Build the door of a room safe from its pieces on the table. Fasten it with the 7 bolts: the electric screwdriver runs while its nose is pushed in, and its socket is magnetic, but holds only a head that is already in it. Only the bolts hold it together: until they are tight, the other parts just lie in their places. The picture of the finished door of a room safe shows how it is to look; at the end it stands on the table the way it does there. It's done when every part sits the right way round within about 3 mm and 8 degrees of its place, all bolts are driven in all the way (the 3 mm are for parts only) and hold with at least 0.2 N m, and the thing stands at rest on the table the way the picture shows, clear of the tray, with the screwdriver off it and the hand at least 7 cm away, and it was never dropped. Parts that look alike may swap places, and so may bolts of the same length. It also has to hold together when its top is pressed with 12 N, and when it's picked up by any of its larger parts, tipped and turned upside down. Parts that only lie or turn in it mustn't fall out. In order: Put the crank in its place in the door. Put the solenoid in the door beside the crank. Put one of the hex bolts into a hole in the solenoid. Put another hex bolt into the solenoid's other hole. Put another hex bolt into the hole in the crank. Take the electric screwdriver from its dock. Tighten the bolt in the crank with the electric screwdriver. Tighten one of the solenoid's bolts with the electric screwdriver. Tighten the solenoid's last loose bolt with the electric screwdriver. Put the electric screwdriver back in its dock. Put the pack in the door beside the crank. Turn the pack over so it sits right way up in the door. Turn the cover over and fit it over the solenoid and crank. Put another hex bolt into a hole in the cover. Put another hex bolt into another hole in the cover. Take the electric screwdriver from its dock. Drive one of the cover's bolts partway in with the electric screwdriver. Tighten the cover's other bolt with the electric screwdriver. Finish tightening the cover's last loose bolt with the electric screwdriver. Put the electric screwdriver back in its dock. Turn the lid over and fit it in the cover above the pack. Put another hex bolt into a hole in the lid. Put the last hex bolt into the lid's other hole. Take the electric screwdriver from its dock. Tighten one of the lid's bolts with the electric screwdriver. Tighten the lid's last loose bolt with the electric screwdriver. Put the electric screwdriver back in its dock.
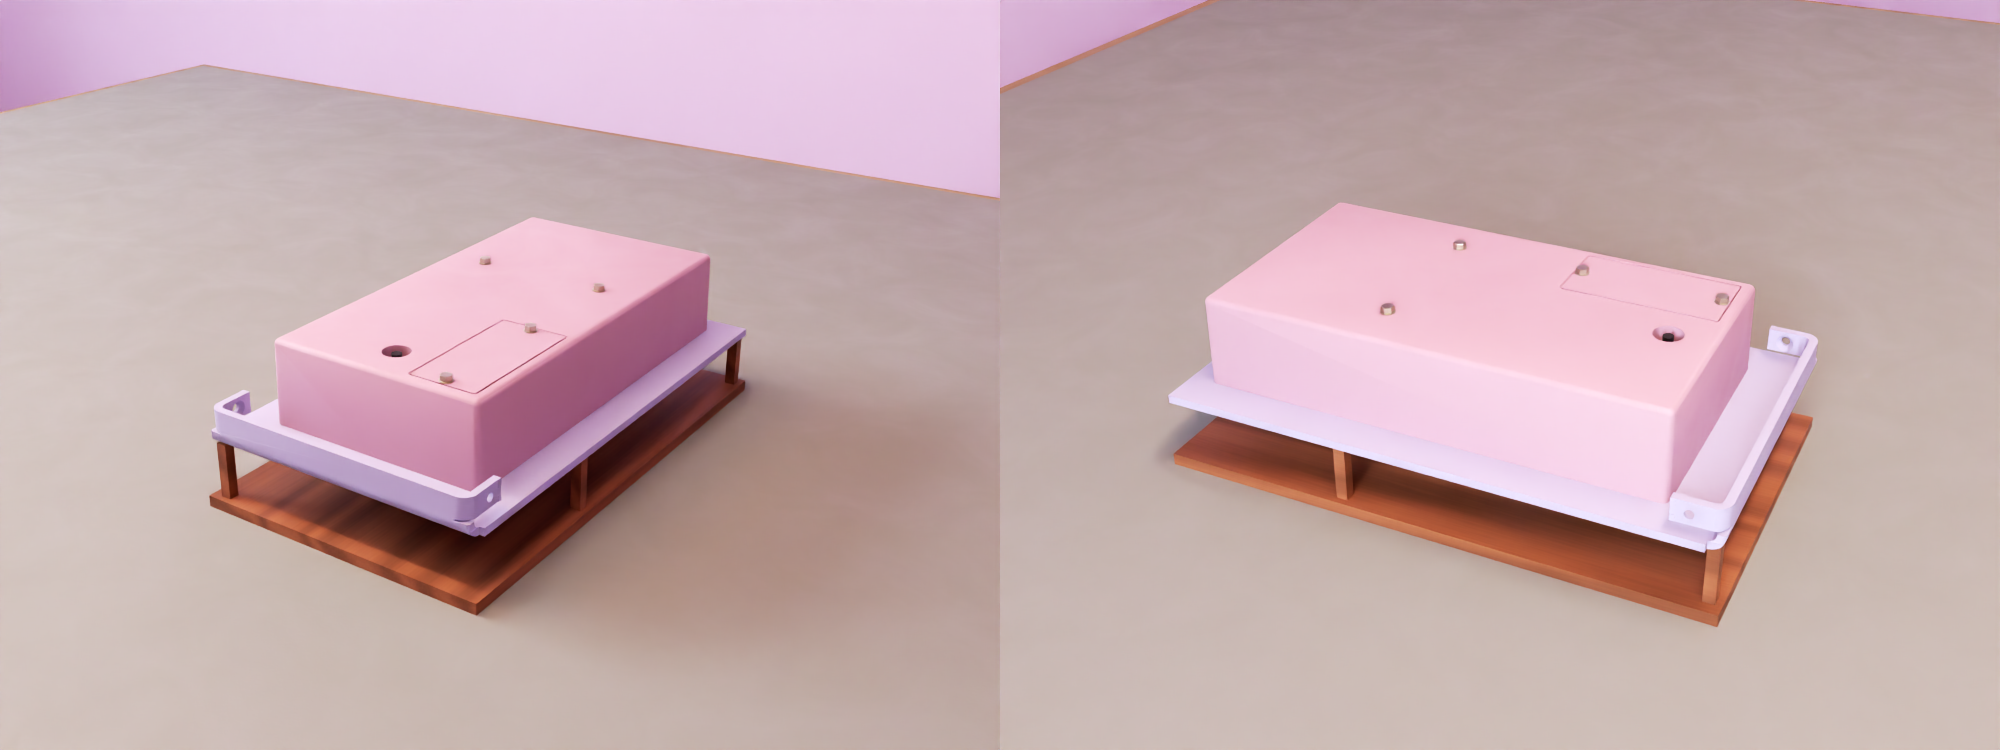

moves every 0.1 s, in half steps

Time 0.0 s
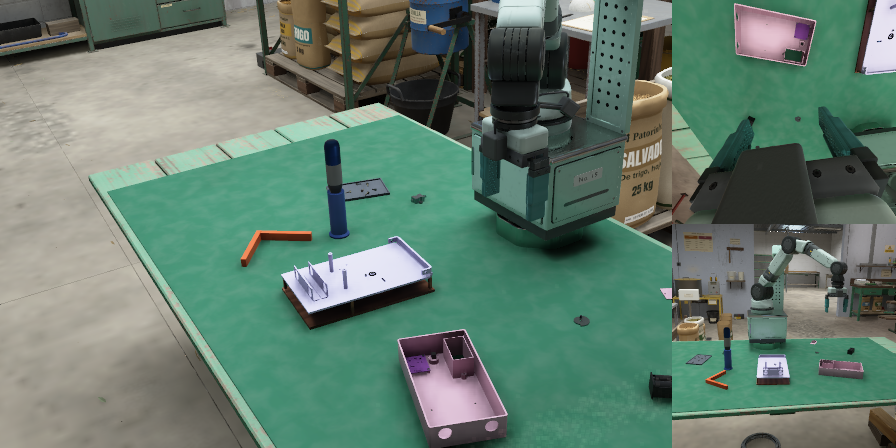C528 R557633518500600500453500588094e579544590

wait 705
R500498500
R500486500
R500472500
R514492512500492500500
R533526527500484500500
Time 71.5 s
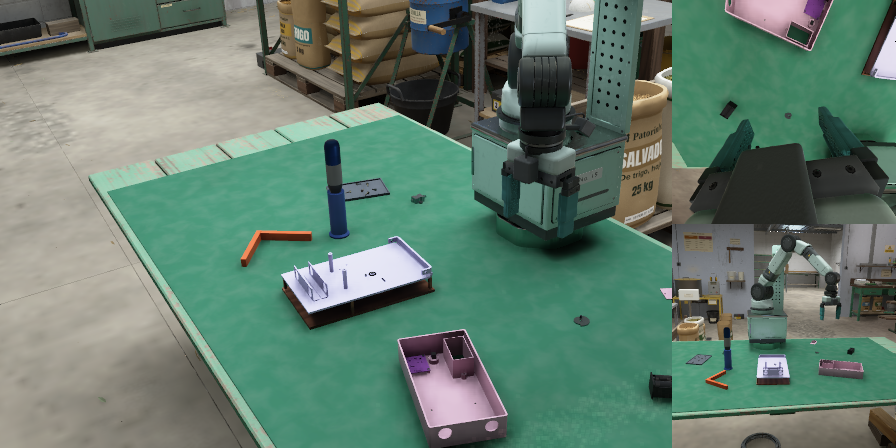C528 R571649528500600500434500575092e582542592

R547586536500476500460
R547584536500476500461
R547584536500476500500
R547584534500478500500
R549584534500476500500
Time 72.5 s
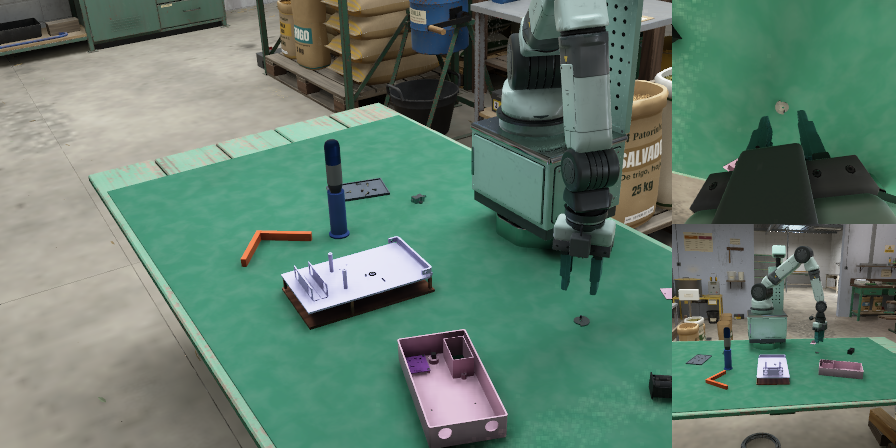C528 R595692546500600500409500542038e592557575

R514550512500492500500
R507538505
R502528502
R500516500
hold
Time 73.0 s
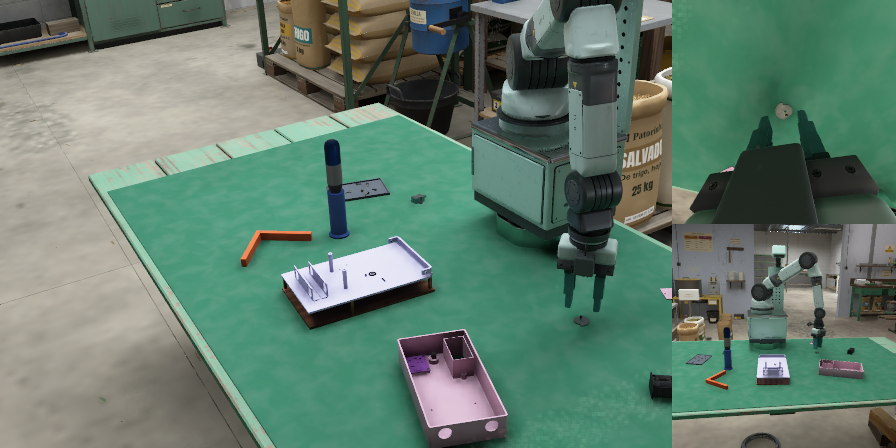C528 R597702548500600500408500539038e595564569

hold
hold
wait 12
R500508500
R502520500
R502530502
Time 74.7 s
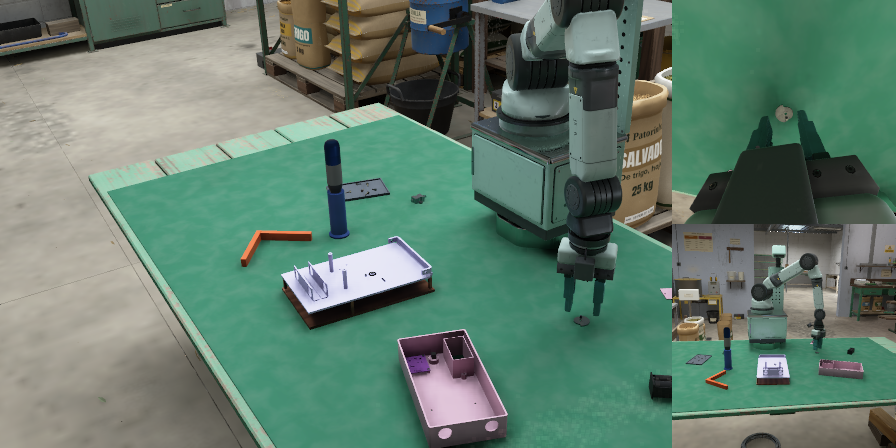C528 R597705547500600500408500539038e595566568

R502532502
R500528500
R500522500
R498514500
hold
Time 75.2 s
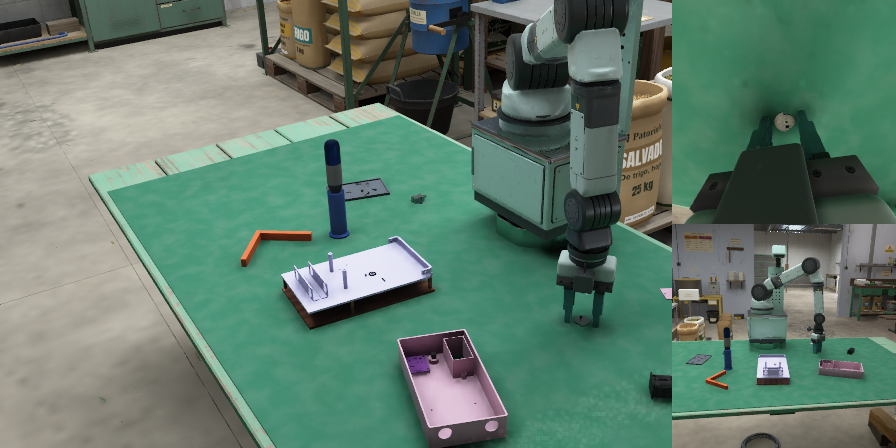C528 R597710548500600500408500538038e596572565

hold
hold
hold
hold
R500500500500500500500
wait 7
R500500500500500500485
hold
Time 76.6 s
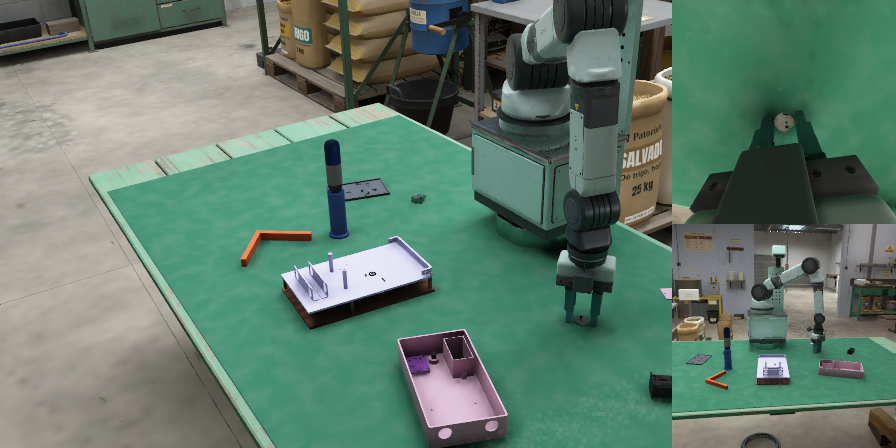C528 R597710548500600500408500538028e596572565

hold
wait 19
R500494500
R498476500
R484462503500504500500
R455460510500510500500
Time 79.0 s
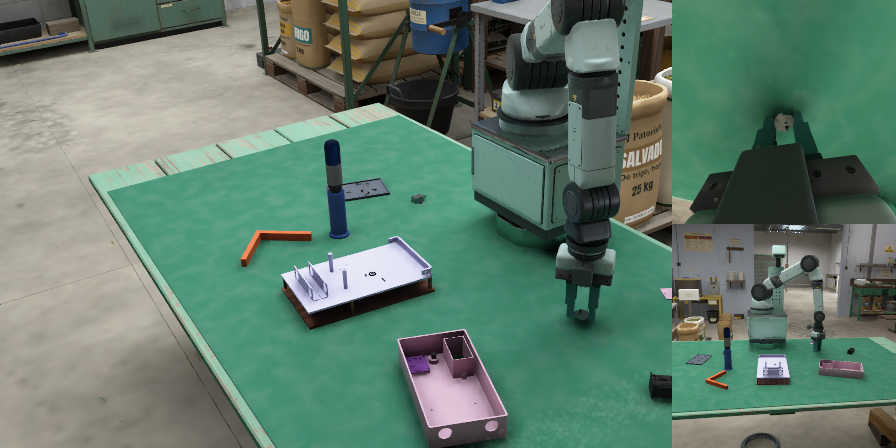C528 R596706548500600500408500540027e594568567

R426468515500516500500
R405478517500520500500
R398484520502524500500
R397486525502524500500
R395488529500524502500
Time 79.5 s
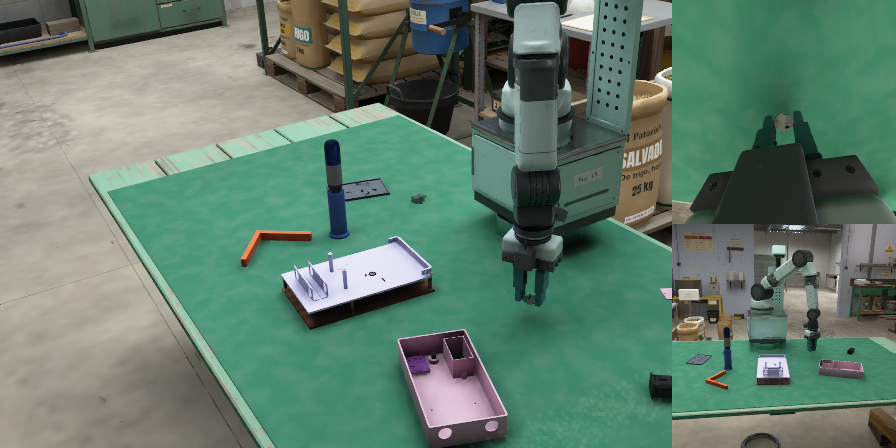C528 R571700553500600500417500556027e574562574

R398488530500524502500
R398486532500524500500
R401486536500522500500
R400488540500522502500
R403488540500522502500
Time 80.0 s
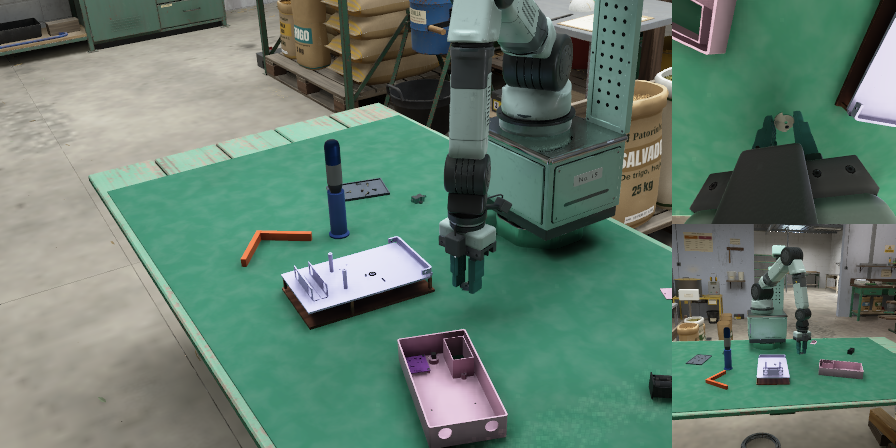C528 R544696562500600500431499573027e555560585

R406486541500524500500
R405486547502524500500
R409486551502522500500
R406488551500520502500
R409490551500520502500
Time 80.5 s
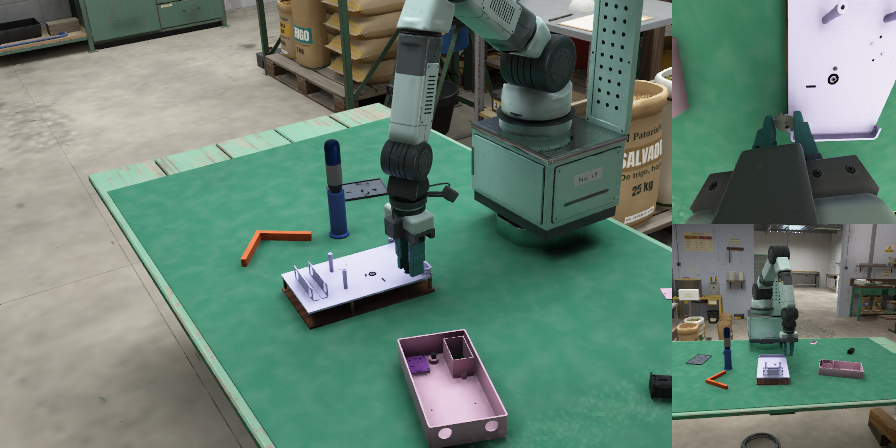C528 R519692575500600501448499585027e540559599

R417494549500518500500
R435502544500516500500
R455518532500510500500
R473530519500506502500
R487532508
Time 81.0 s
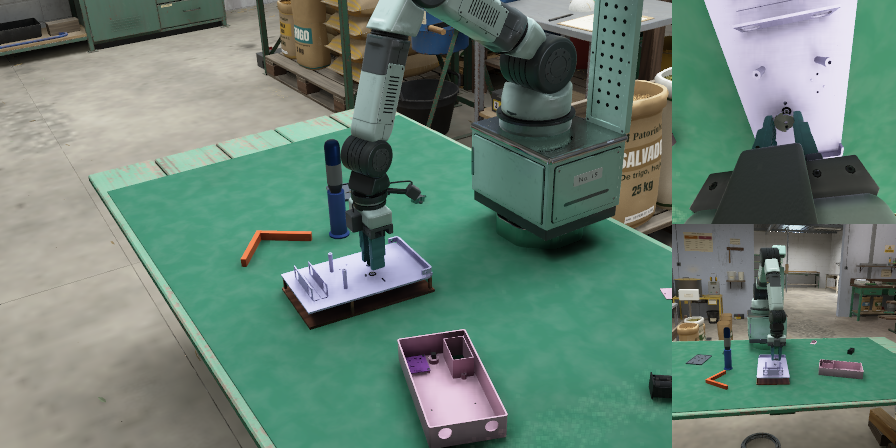C528 R503695585500600501459499591027e531563607

R498524502
R500512500500500500500
hold
hold
hold
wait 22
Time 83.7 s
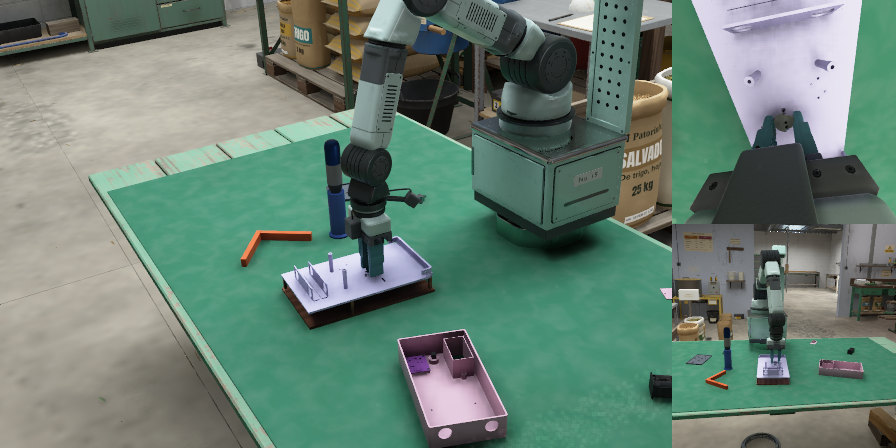C528 R503698585499600501459499591027e530565605

R502504500
R502506500500500502500
R502508500
R500506498500500502500
hold
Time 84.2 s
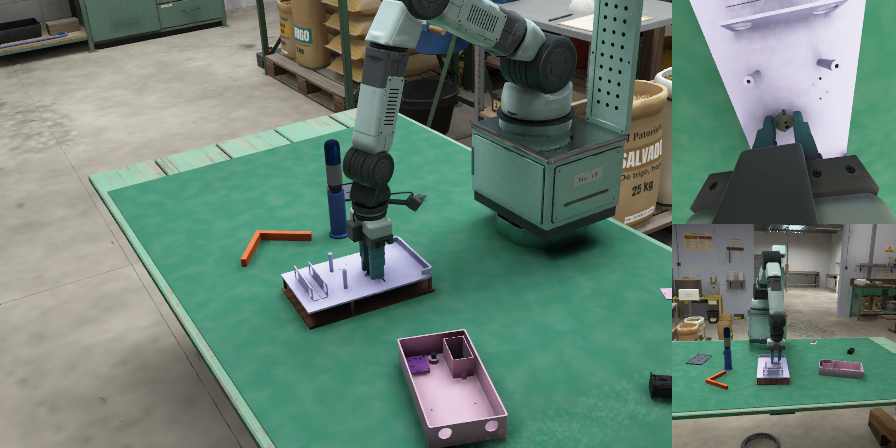C528 R503700585498600502459498591027e530566604

R500500500
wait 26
R500500498
R500502498
hold
R500502500
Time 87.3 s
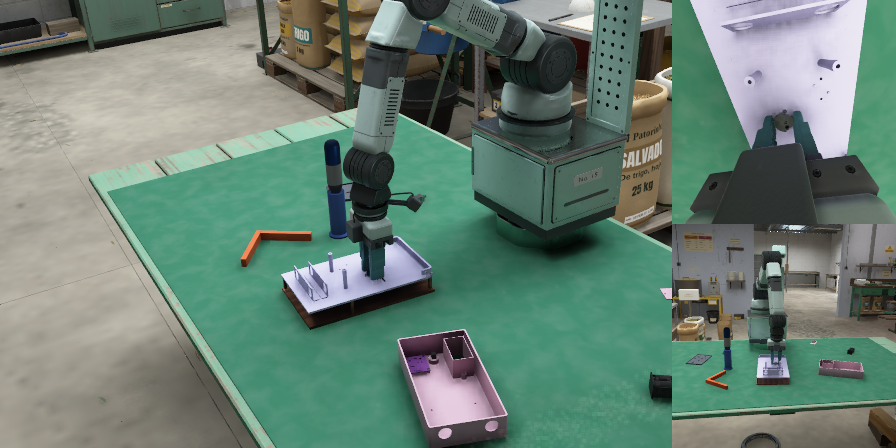C528 R503700585498600502459498591027e530566604

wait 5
R500504500498498500500
R500502500496496501500
R500502500498498498500
hold
R500502500502500498500
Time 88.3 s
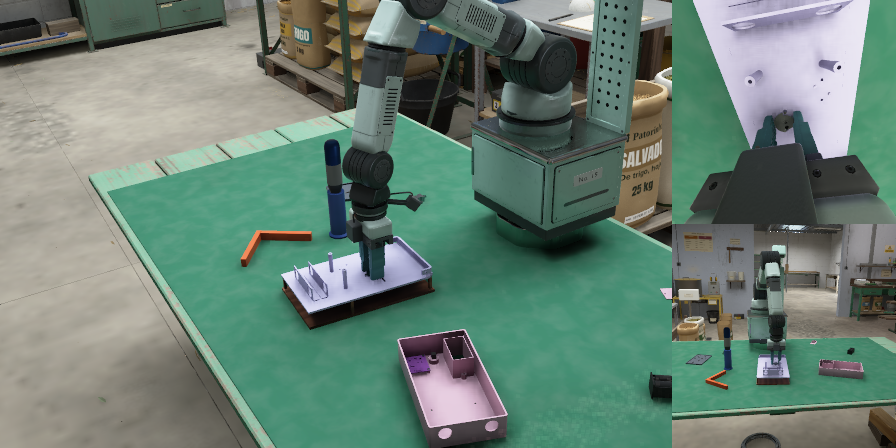C528 R503700585498600500458499591027e529566605

R500502500504500497500
R500502500508500499500
R500502502509500503500
R500502502503500506500
R500502500499500504500
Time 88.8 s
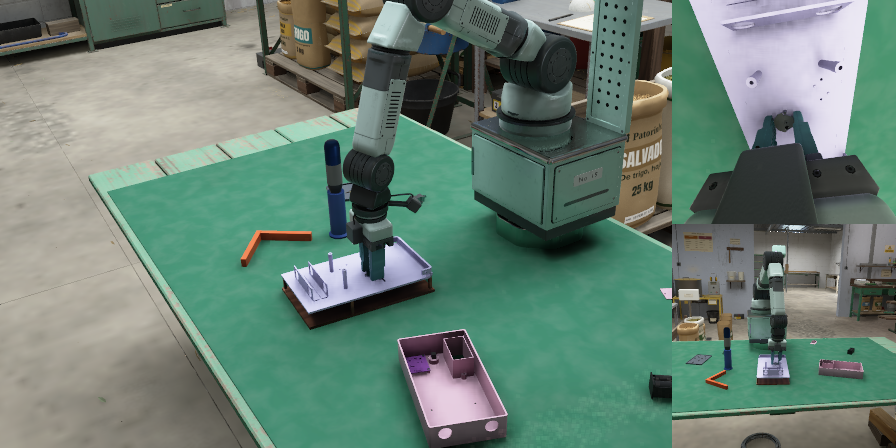C528 R503700585497600504458495591027e531567601

R500502500496502499500
R500502498494504499500
hold
hold
hold
hold
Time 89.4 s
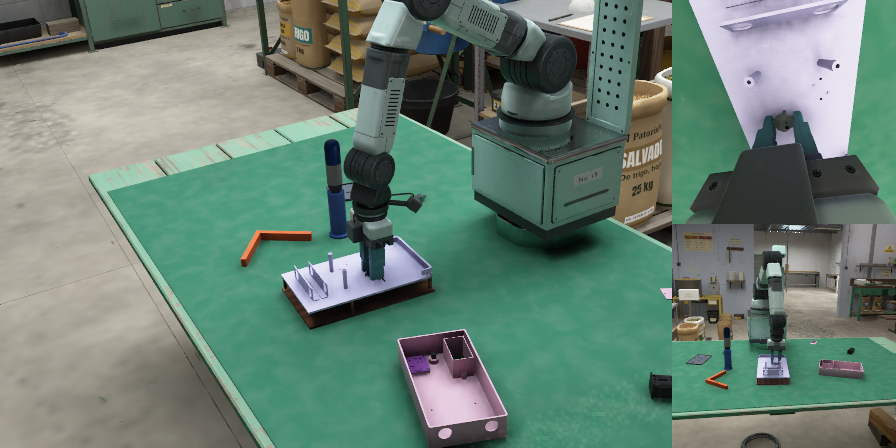C528 R503700585497600502460497591027e530566603

Re505502491
hold
hold
hold
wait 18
R500502498502500500500
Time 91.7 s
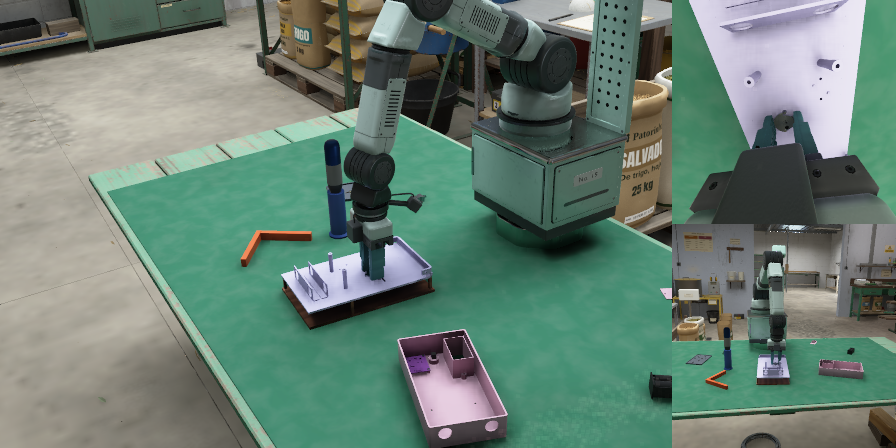C528 R503700585497600502460497591027e531566602

R500502498500500500500
R500502498494502501500
hold
hold
R500502500502498500500
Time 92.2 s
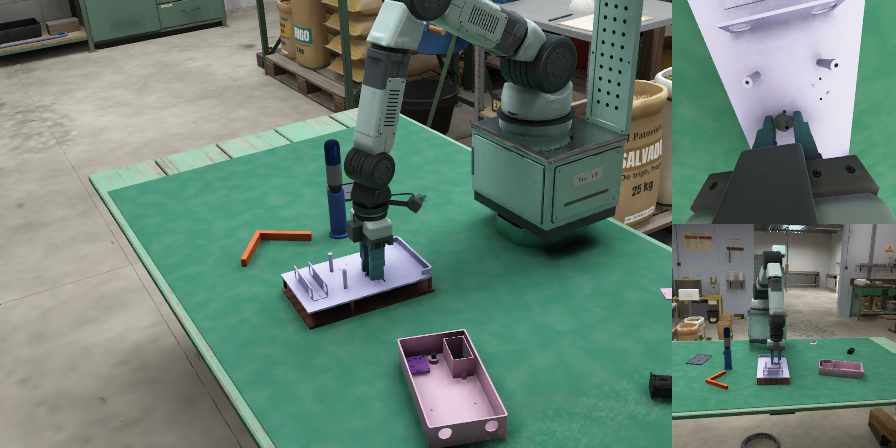C528 R503700585497600500461499592027e530566603

R500500500504494497500
R500502500506494499500
R500502500506498501500
R500502500503500504500
R500504498496502503500
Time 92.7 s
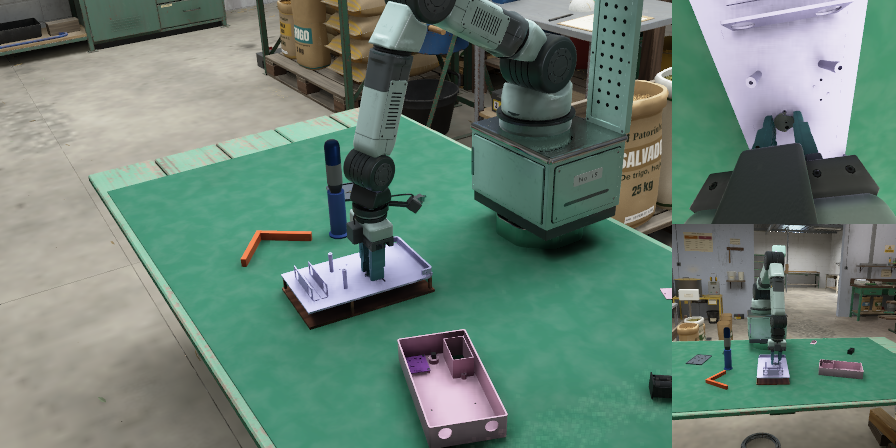C528 R503700585497600504458495591027e532567600

R500504498496504501500
R500502498497504496500
hold
R500502498496504501500
R500502498498502502500
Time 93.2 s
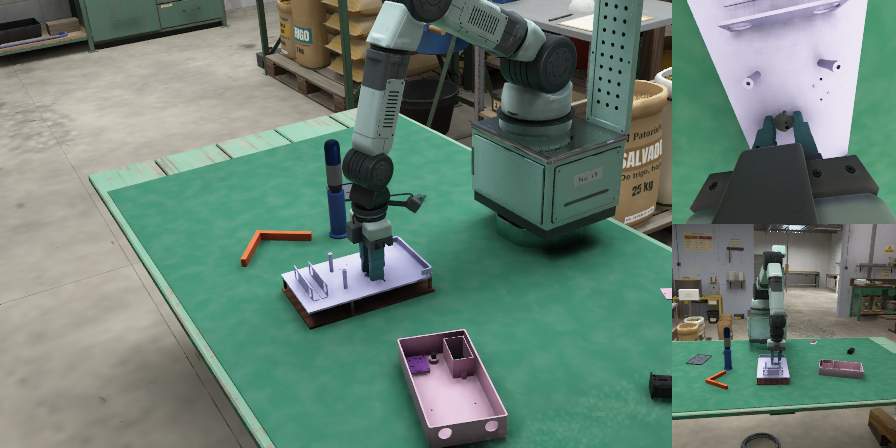C528 R503701585498600501460498592027e530567603

R500502498500498502500
hold
R502502498500498500500
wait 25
R500500498
R500498500
R500496500500500500500
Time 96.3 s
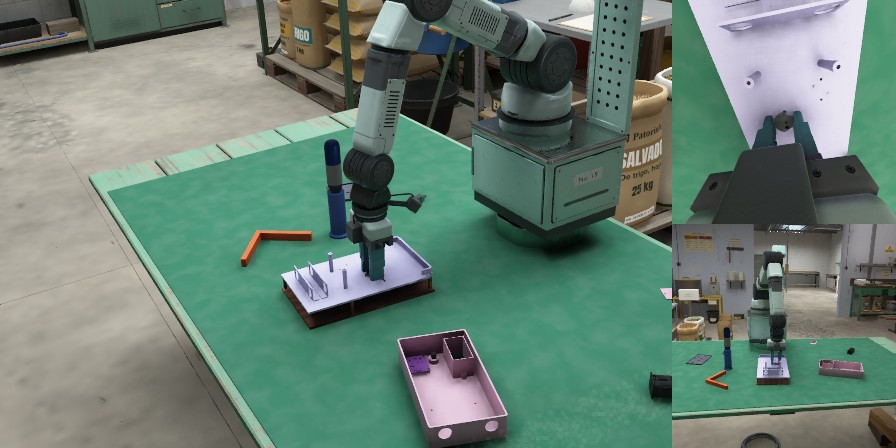C528 R503700585498600502459497591027e531567602

hold
R500498500
R500498500
hold
hold
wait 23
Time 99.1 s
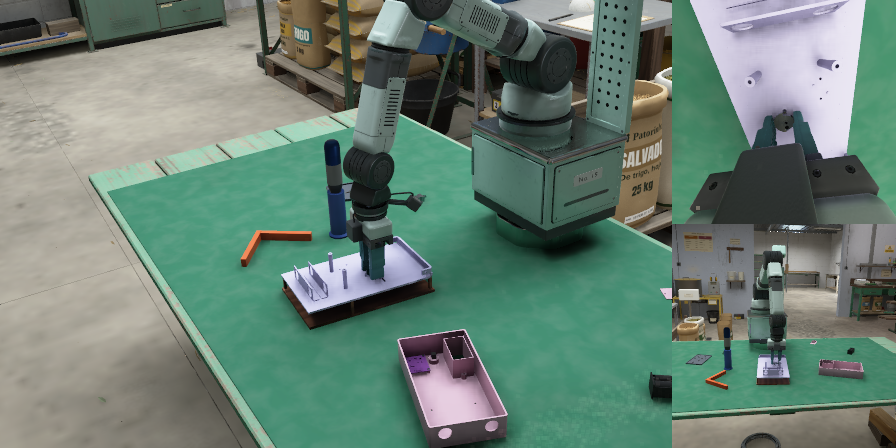C528 R503700585498600502459497591027e531566602

R500500500498500498500
R500500500495500495500
R500500500495498495500
hold
R500500500498500498500
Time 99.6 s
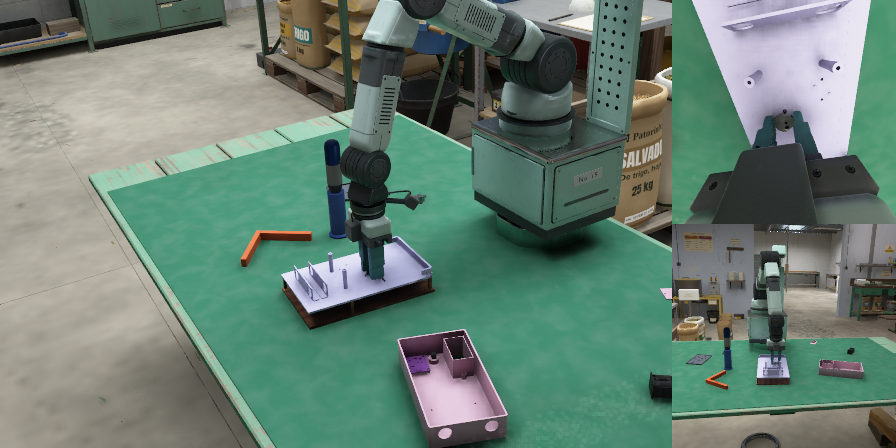C528 R503700585501600499459501591027e529566606

hold
R500500500500500500500
Re506500489
hold
hold
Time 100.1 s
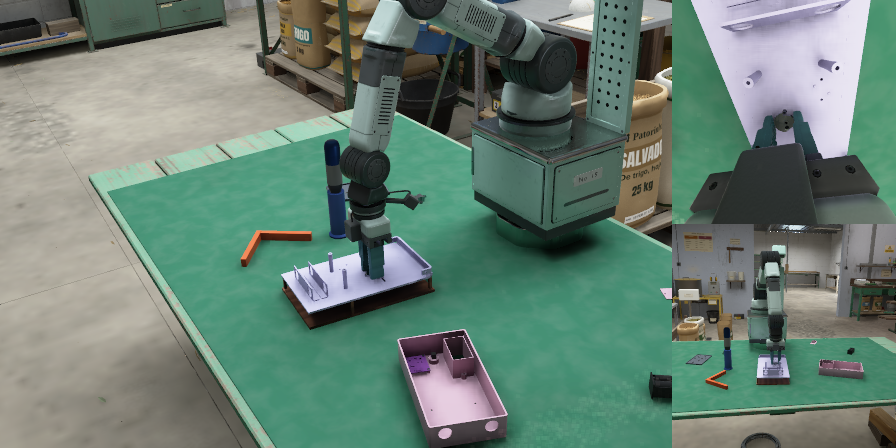C528 R503700585501600499459502591027e529566605

hold
R500500500
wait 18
R500502500
hold
R500502500
R500502500
R500504500
hold
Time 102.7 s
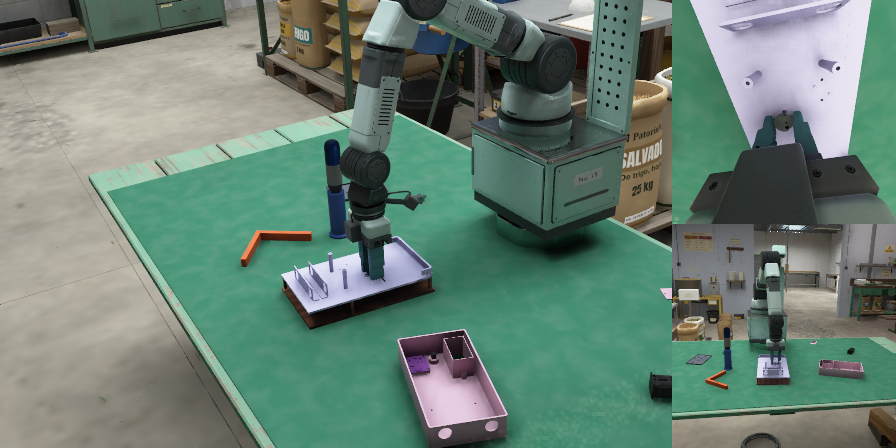C528 R503700585501600499459501591027e529567605

R500502500
hold
R500500500498498498500
R500502500498496498500
R500502500498498498500
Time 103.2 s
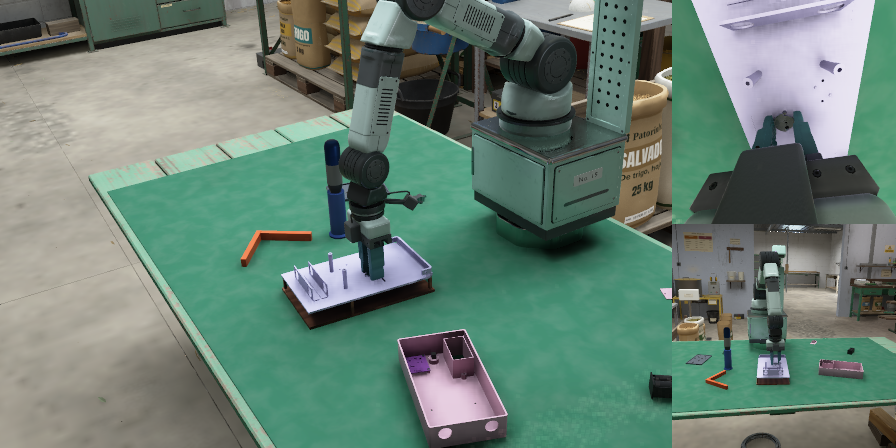C528 R503701585501600498457503590027e528567606

R500504500498500498500
R500502500499500496500
R500502500503500495500
R500502500504500499500
R500504500504500501500
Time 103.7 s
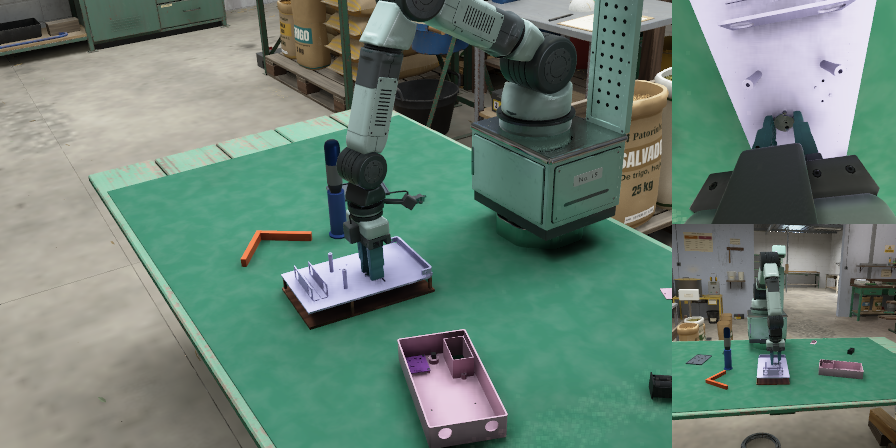C528 R503701585503600499457502590027e528567606

R500502500501500504500
R500502500499500504500
R500502500498502502500
hold
R500502500498502500500
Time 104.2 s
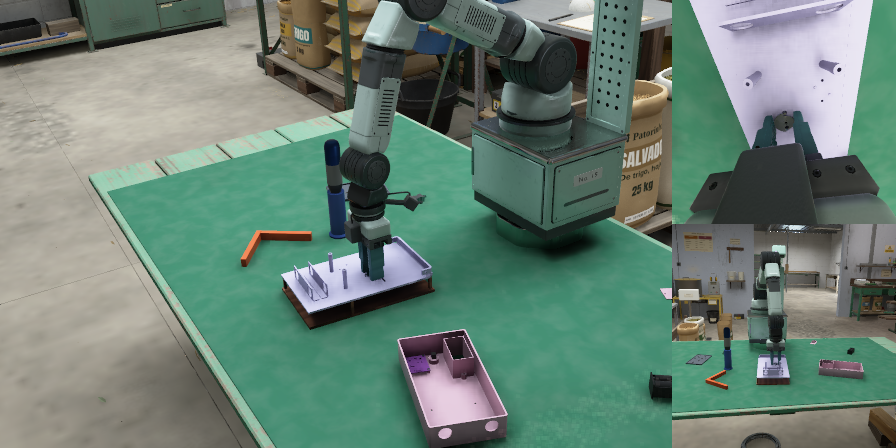C528 R503701585501600499458501591027e529567605

hold
hold
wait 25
R500502500500500500515
R500500500500500500511
hold
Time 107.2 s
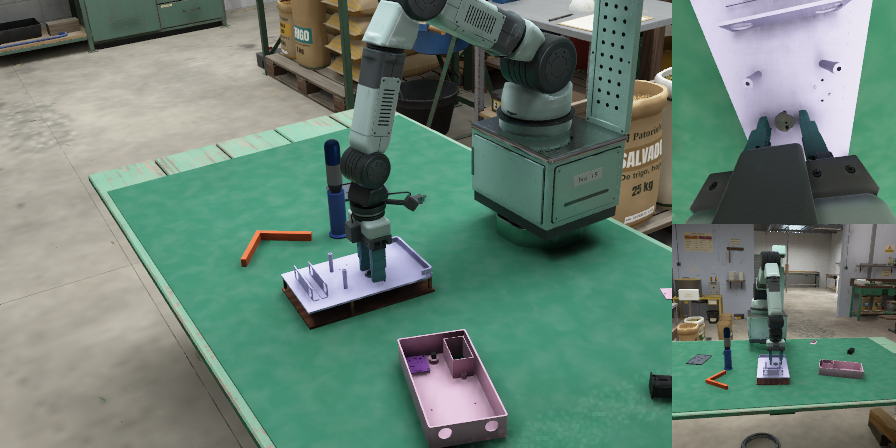C528 R503701585501600498459502591038e529567605

R500500500
hold
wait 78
R500490500
R498474500
R499464514500506500500
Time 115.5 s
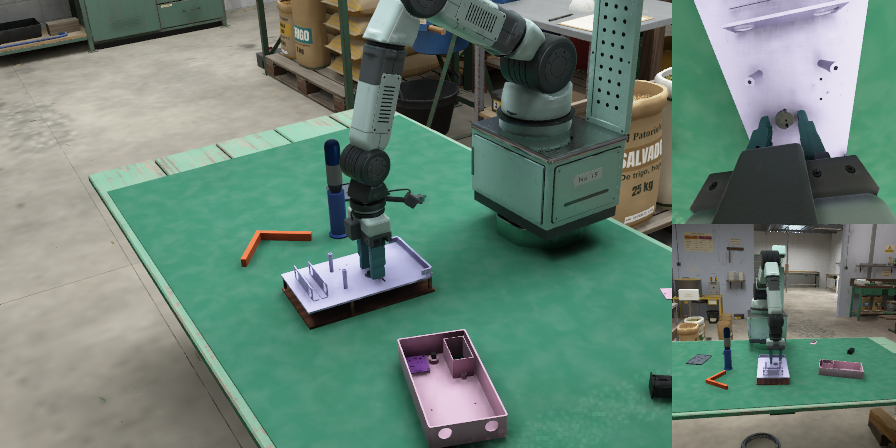C528 R503699585501600498459502591038e530565606

R500466545500516500500
R499478575502524500518
R499490596502532500500
R496498604500536500500
R494500605500536500500
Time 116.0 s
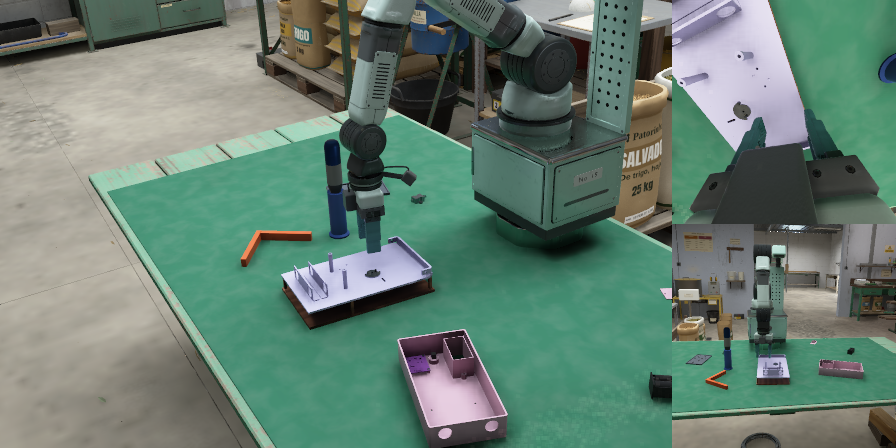C528 R502693605500600499481501598056e529558618

R498500602500534500500
R502498601500534500500
R506498604500538500500
R516500599502538500500
R523502595502536498500
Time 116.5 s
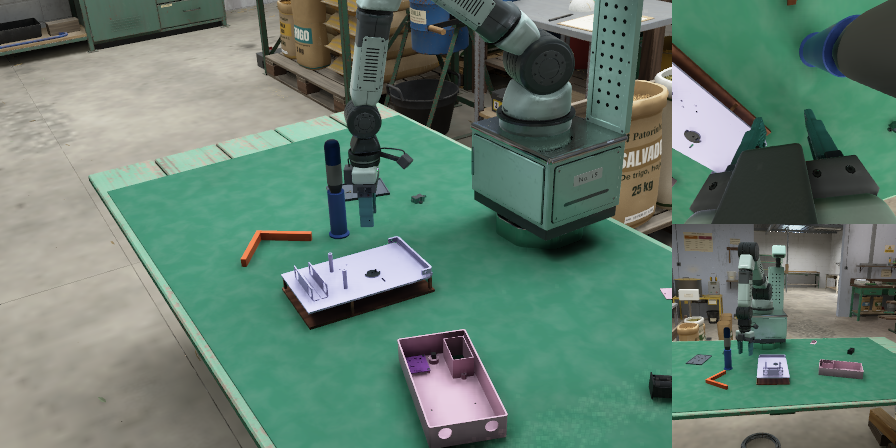C528 R504693633500600499515501599056e526556636

R526502591500536500500
R528504588500536500500
R526504587502538500500
R530502586502538500500
R536502579500536500500
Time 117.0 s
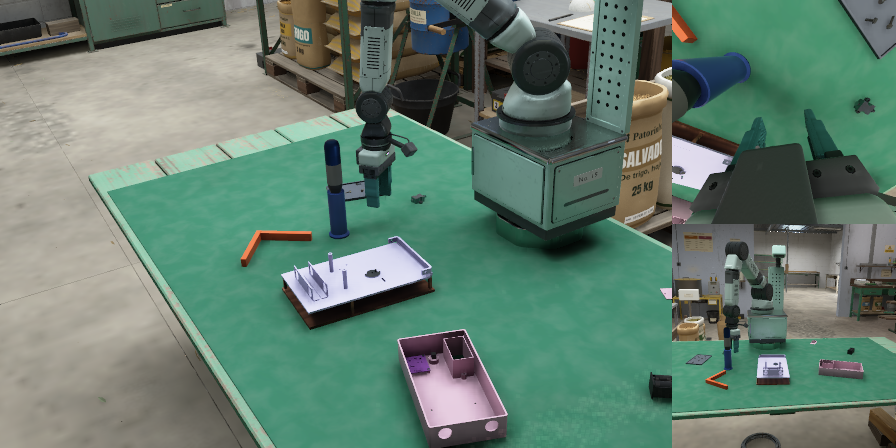C528 R511694657500600499548501588056e527555654

R545502571500536500500
R555502569502538500500
R556500561502536500500
R557500557500536500500
R554500551500534500500
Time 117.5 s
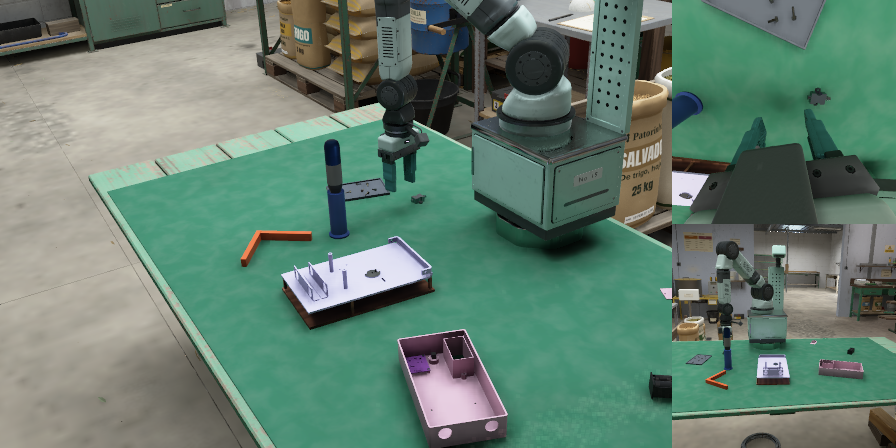C528 R525694674499600500575501567056e533554672

R549500548500530498500
R542506543500526498500
R530520531500518500500
R520528521502512500500
R508528509
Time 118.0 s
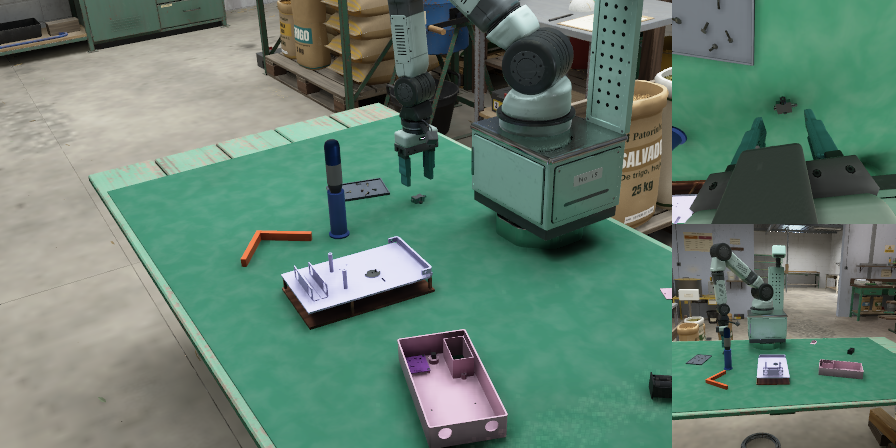C528 R535697684500600500587500549056e537557685

R502520502
R500510498
hold
hold
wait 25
R500502500
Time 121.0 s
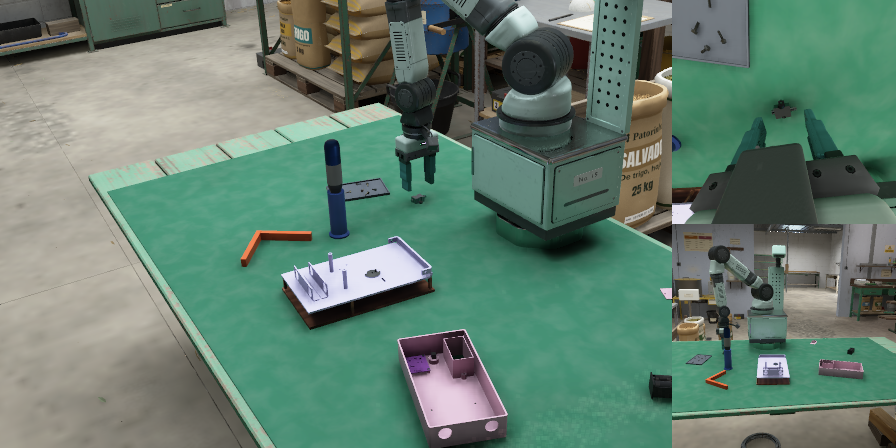C528 R535700684500600500587500549056e535560686

R500512500
R500524500
R500534500
R500538500
R500532500
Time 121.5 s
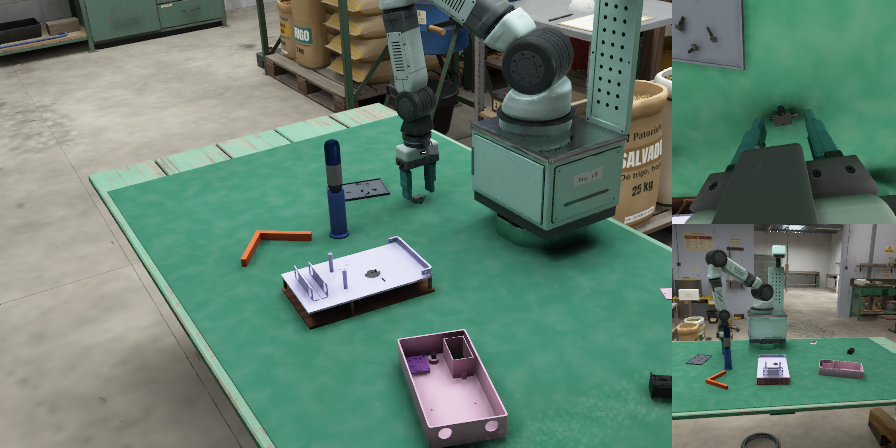C528 R535707684500600500587500549056e531567690

R500522500
R500512502
hold
R500500500
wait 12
R500500500500500500479
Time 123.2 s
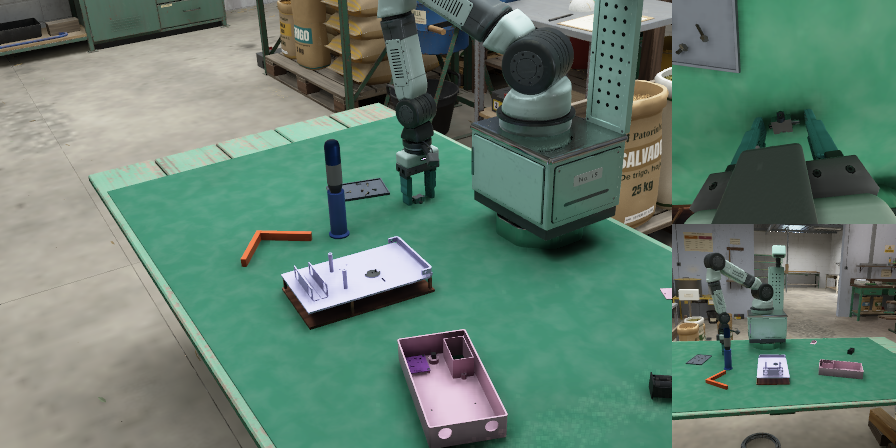C528 R535710684500600500587500549056e530570691

hold
hold
hold
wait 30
R500498500
R500482500
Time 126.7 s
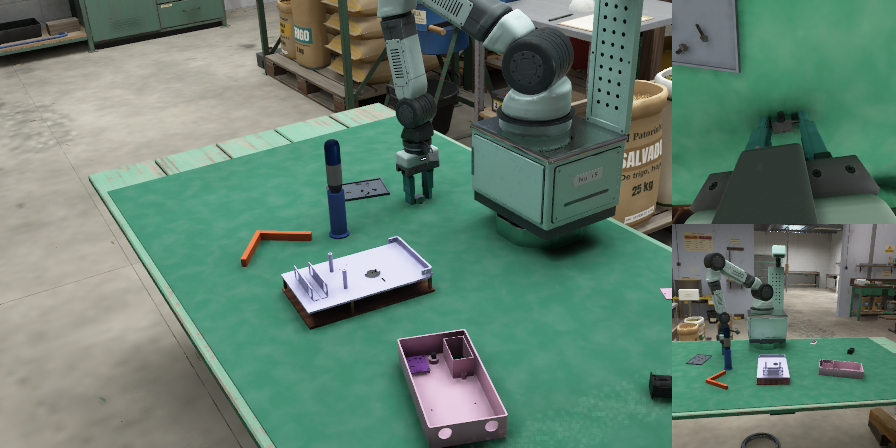C528 R535710684500600500587500549041e530570691

R500464500
R500440500
R502424502
R501408504
R501402504
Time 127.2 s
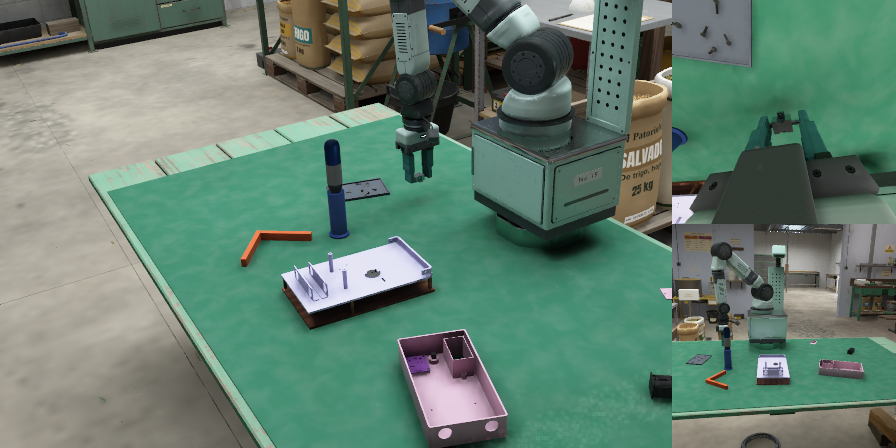C528 R535693685500600500587500549041e540552683

R500396500
R499396496
R497398494498496500500
R493398493498488500500
R486416490500476498500
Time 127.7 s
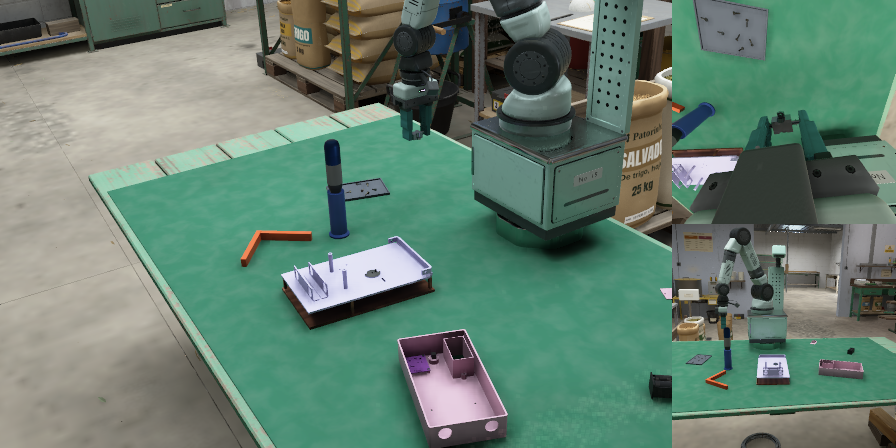C528 R535668684499600500586501551041e562532663

R479434483502464498500
R472456479500454500500
R467468475500446500500
R465474476500440500500
R467476475500438500500
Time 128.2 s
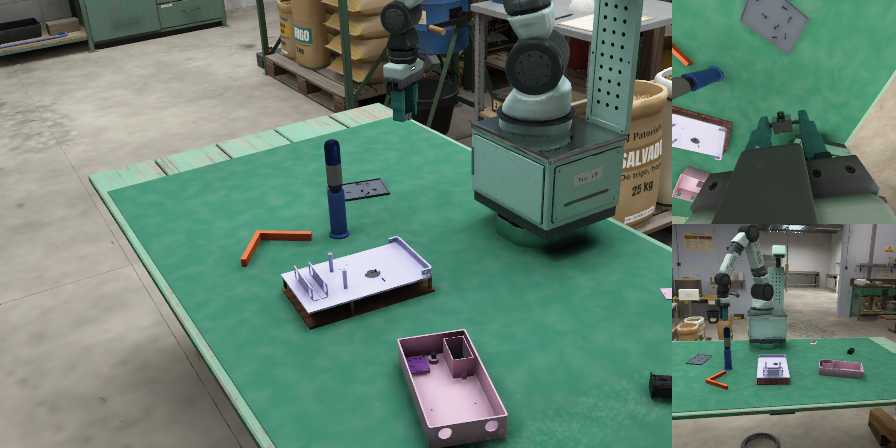C528 R527652678500600500555500584041e570528656

R464474472498436500500
R464474472498434500500
R464472472500434500500
R464472472500436500500
R464472470500434500500
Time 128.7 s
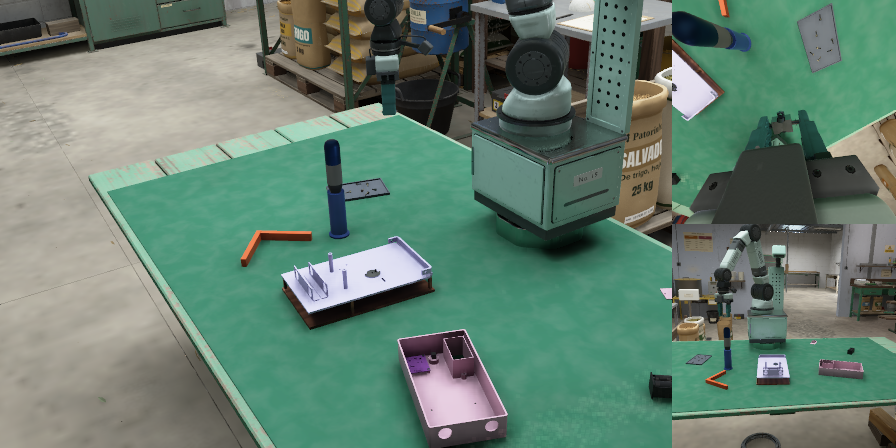C528 R518645670500600500496500600041e571527654

R464474470500436500500
R466478468500434500500
R471484464498434500500
R475490462498434500500
R477494459500436500500
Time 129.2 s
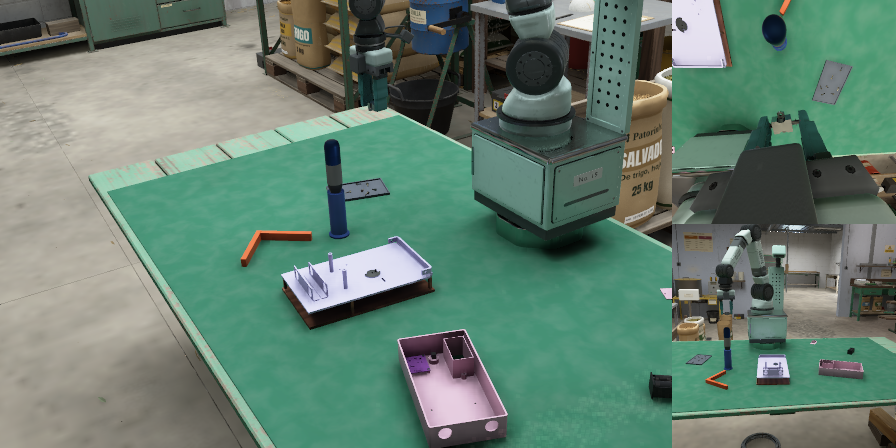C528 R510640661500600499439501579041e570527653

R480498457500436500500
R482500455498434500500
R483500452498434500500
R484498454500436502500
R482498455500434502500
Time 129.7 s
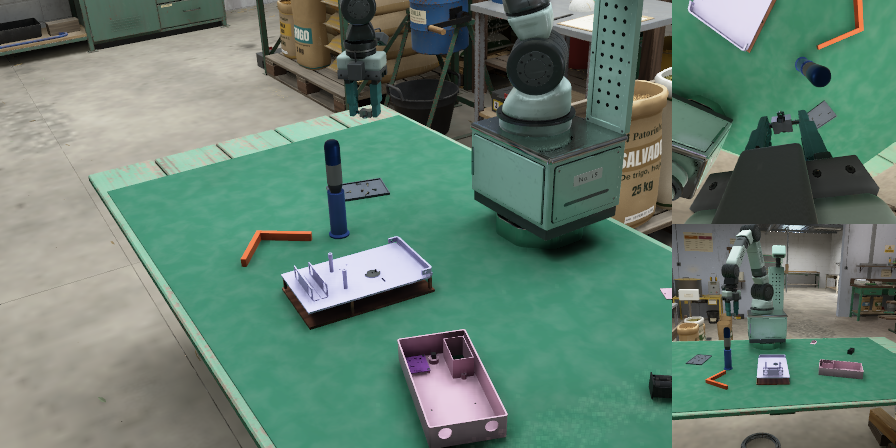C528 R505640649500600500405500530041e567528652

R480498455500434500500
R482500455500436500500
R484502454498436500500
R483504452498436500500
R483506450500434500500
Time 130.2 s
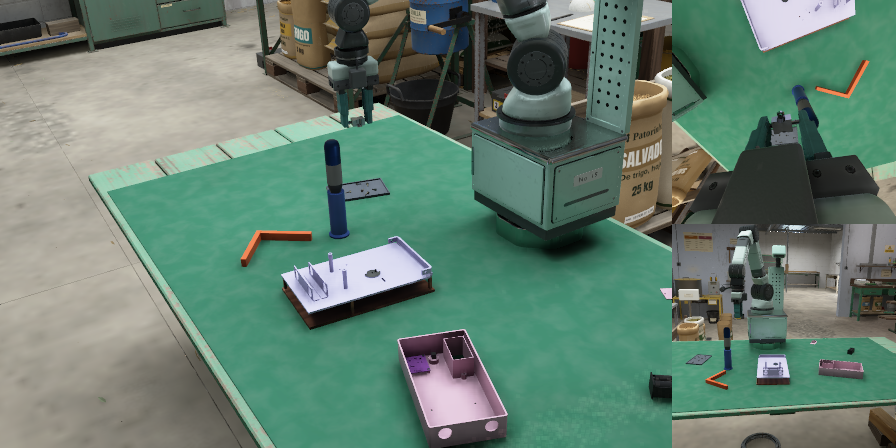C528 R500640636500600499405500469041e561530651

R485512448500436500500
R486518442500434500500
R487524437500434500500
R485528440500436500500
R487530441500436500500
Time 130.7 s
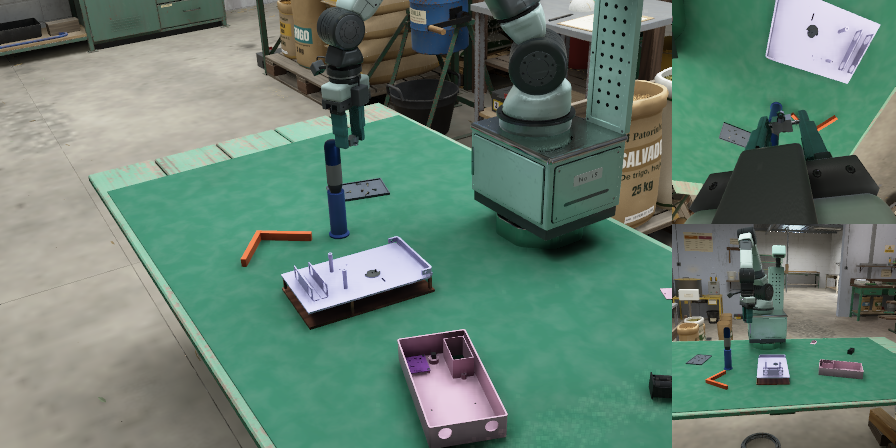C528 R496645621501600500440501420041e551535650

R487530439500434500500
R489530439500434500500
R489528441498436500500
R489526441498438500500e454534494
R488524445500442502500
